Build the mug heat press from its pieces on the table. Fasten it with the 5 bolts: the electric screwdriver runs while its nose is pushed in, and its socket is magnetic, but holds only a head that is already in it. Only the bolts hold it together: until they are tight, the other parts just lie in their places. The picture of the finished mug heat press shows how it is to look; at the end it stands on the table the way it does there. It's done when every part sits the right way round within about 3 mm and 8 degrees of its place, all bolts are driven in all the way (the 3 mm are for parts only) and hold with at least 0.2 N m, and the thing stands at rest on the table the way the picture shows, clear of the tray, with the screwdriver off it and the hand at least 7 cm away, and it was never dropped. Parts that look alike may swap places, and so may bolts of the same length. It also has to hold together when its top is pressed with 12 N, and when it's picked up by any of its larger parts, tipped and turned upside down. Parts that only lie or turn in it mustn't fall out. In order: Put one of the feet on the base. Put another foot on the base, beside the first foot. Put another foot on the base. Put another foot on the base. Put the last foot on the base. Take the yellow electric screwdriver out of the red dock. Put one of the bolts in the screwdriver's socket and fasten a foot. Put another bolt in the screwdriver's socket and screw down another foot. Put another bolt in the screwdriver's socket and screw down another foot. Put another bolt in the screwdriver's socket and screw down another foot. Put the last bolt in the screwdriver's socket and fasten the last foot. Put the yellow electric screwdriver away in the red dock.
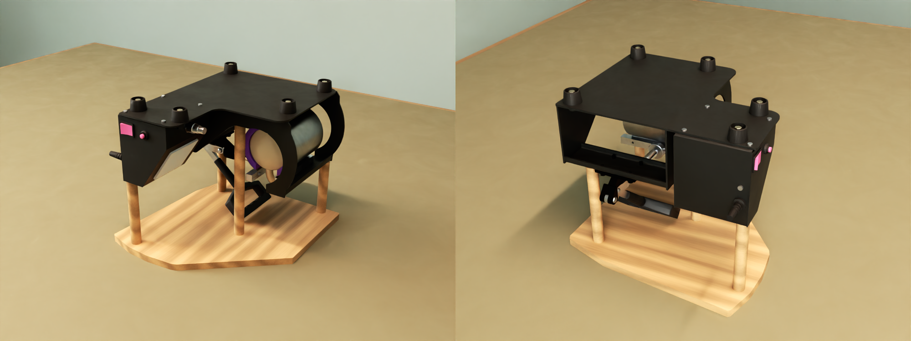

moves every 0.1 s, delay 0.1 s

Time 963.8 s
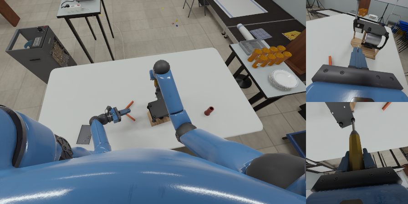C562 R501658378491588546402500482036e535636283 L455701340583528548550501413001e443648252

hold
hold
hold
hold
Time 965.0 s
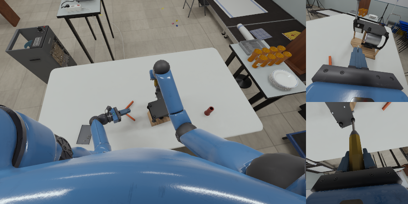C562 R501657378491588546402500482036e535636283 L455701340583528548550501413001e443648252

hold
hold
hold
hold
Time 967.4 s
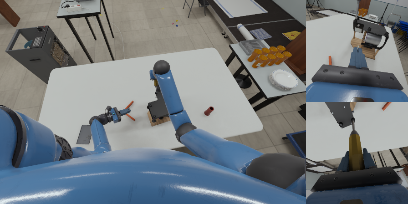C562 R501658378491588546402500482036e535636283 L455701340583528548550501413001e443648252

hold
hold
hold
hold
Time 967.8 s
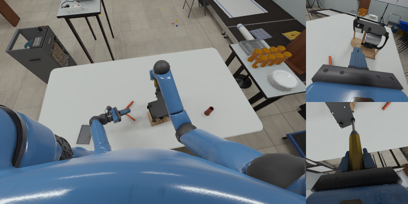C562 R501658378491588546402500482036e535636283 L455701340583528548550501413001e443648252

hold
hold
hold
hold
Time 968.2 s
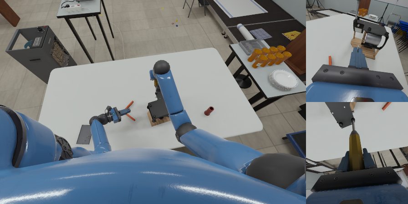C562 R501658378491588546402500482036e535636283 L455701340583528548550501413001e443648252

hold
hold
hold
hold
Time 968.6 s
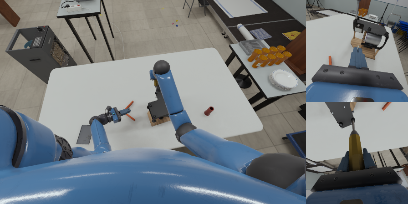C562 R501658378491588546402500482036e535636283 L455701340583528548550501413001e443648252

hold
hold
hold
hold
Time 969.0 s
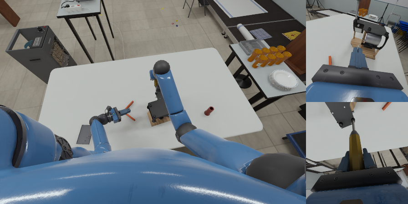C562 R501658378491588546402500482036e535636283 L455701340583528548550501413001e443648252

hold
hold
hold
hold
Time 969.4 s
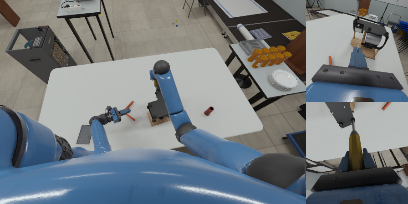C562 R501658378491588546402500482036e535636283 L455701340583528548550501413001e443648252

hold
hold
hold
hold
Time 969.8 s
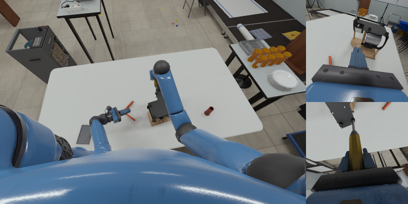C562 R501658378491588546402500482036e535636283 L455701340583528548550501413001e443648252

hold
hold
hold
hold
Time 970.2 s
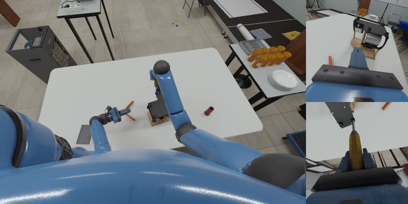C562 R501658378491588546402500482036e535636283 L455701340583528548550501413001e443648252

hold
hold
R501508500
R500507500
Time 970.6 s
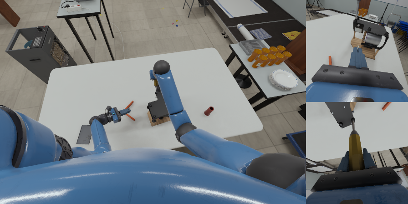C562 R501658378491588546402500482036e535636283 L455701340583528548550501413001e443648252

R500505500
R501504500
R501504501
R502503500
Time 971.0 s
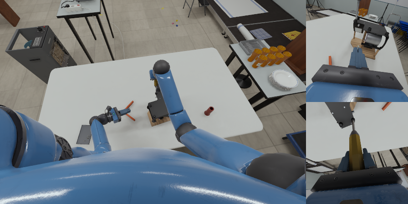C562 R501657378491588546402500482036e535636283 L455701340583528548550501413001e443648252

R502503498
R501504497
hold
R498503498
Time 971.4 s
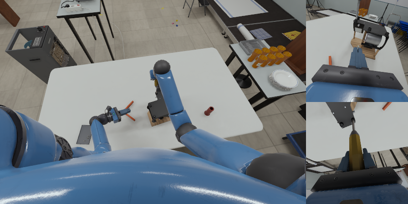C562 R501657378492588546402500482036e535636282 L455701340583528548550501413001e443648252

R497503498
R497503500
R497503502
hold
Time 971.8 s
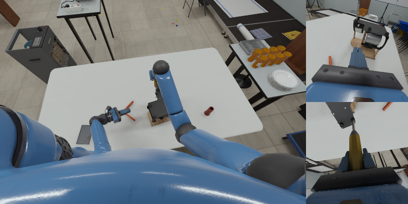C562 R500657377493589546402501482036e534635283 L455701340583528548550501413001e443648252

R499502501
R499502502
R499502503
hold
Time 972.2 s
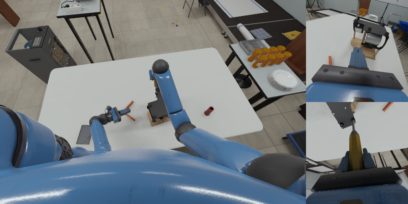C562 R500657378493589545402501482036e534635284 L455701340583528548550501413001e443648252

R499502502
R500502502
R501502502
hold
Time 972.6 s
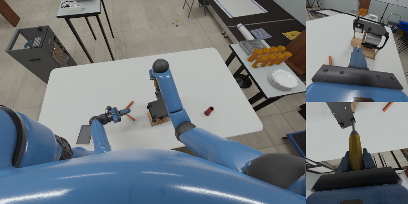C562 R501657378493589544402501482036e534635284 L455701340583528548550501413001e443648252

R501502501
R501501500
R500502500
R499502499
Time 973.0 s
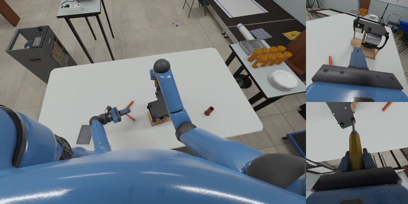C562 R501657378492589545402500482036e535635283 L455701340583528548550501413001e443648252

hold
R499502499
R499503499
R498503499
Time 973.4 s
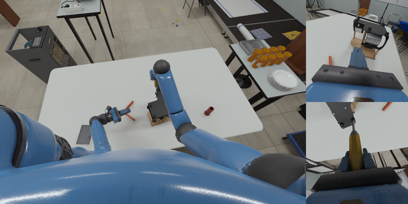C562 R501657377492589545402500482036e535636283 L455701340583528548550501413001e443648252

R498502499
R499502500
hold
R500502501500501501500
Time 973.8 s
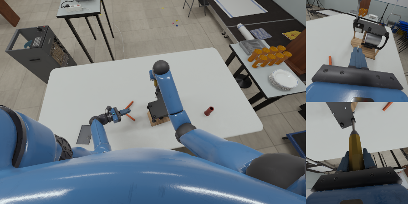C562 R501657377493589546402501482036e534636283 L455701340583528548550501413001e443648252

hold
R500503500500501501500
R499503500
R497502500
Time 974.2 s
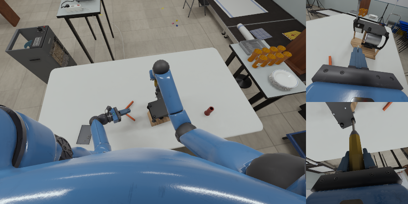C562 R501657377493589546401501483036e534636283 L455701340583528548550501413001e443648252

R499502500
R500502500500501502500
hold
R500503500500501501500
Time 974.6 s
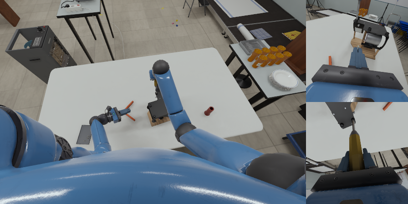C562 R501657377493589546401501484036e534636283 L455701340583528548550501413001e443648252

R500502500500501501500
R498502500
hold
R499503500500501501500
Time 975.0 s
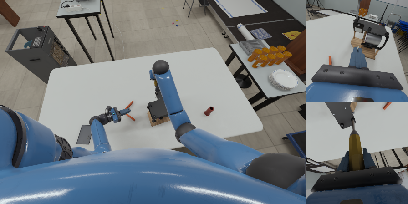C562 R501657377494589546401501485036e534636283 L455701340583528548550501413001e443648252

hold
R499502500500501501500
hold
R498502501
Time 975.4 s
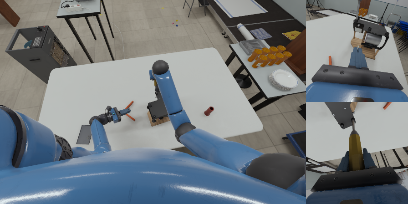C562 R501657377495589546401501487036e534636283 L455701340583528548550501413001e443648252

R497502502
R497502502
hold
R499502500501501502500
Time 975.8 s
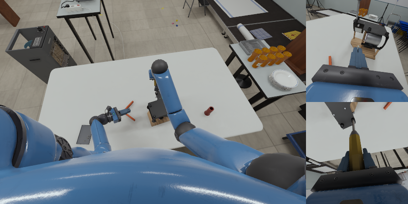C562 R501657378495589545401502487036e533635284 L455701340583528548550501413001e443648252

hold
hold
R499502501500501502500
hold
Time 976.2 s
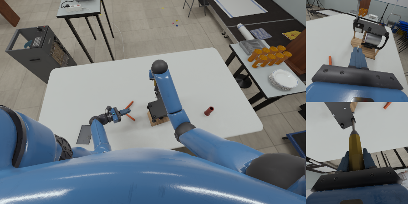C562 R501657378496589545401501488036e534635283 L455701340583528548550501413001e443648252

R498502501
R498501502
R498502502
R499502502
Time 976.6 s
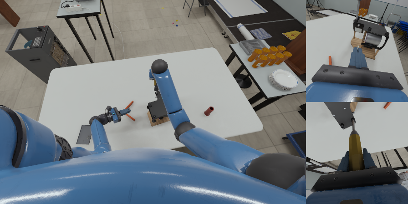C562 R501657378496589545401501488036e533635284 L455701340583528548550501413001e443648252

hold
R499502501
R499502500
hold
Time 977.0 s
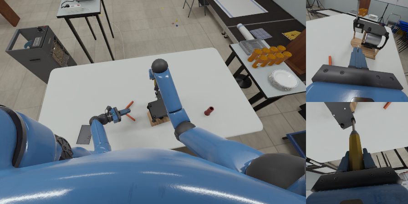C562 R501657378496589545401501488036e533635284 L455701340583528548550501413001e443648252

hold
hold
hold
R500502500
hold
